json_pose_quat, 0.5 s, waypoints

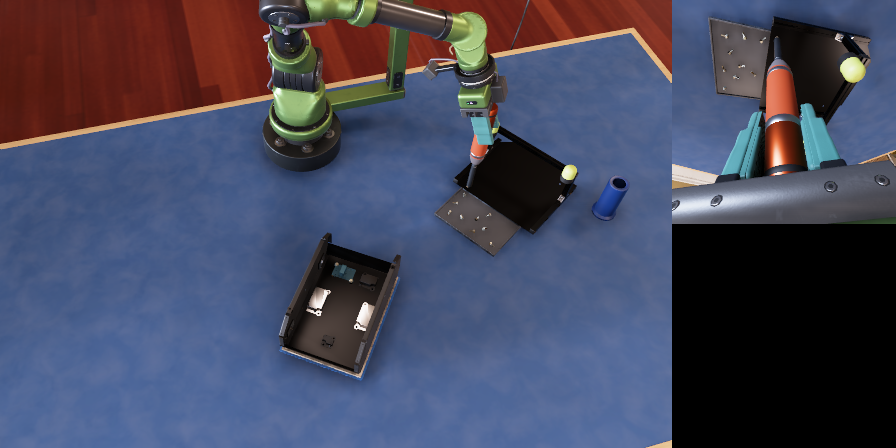R 218 312 180, 20 28 -94, -82 57 -1, 35. Camera 962 -178 1086, -55 15 -82, 26 97 0
{"arm": {"position": [0.218, 0.312, 0.180], "rotation": [0.156, -0.455, 0.873, 0.076], "gripper": 0.035}}

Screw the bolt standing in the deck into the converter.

{"arm": {"position": [0.219, 0.312, 0.175], "rotation": [0.157, -0.455, 0.873, 0.077], "gripper": 0.000}}
